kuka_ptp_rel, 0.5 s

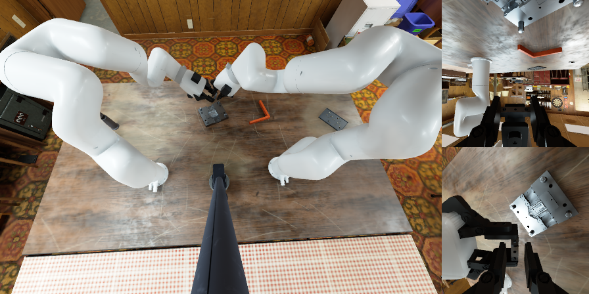R joints 33 -15 8 144 37 28 -149, 394 -14 212, 17 48 -86, -30 -81 -51, 24. L joints 40 7 -23 130 68 72 47, 407 21 190, -30 -81 -51, 94 -34 0, 37. Camera -104 -3 782, 36 -2 -93, -5 -100 0

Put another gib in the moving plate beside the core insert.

R: PTP_REL {A1 0.06, A2 0.24, A3 -0.06, A4 0.01, A5 0.15, A6 -0.17, A7 -0.25}
R: GRIP(0.0)
L: GRIP(0.1)
